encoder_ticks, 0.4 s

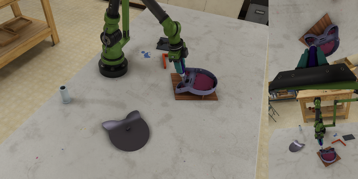R joints 7 6 1 120 3 45 -24, 390 -8 156, 29 13 -95, 5 99 15, 28. Camera 542 -841 811, -31 64 -70, 90 44 1
2129,2119,2057,3409,2081,2563,1771,28

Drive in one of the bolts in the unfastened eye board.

2110,2146,2056,3361,2018,2617,1810,0
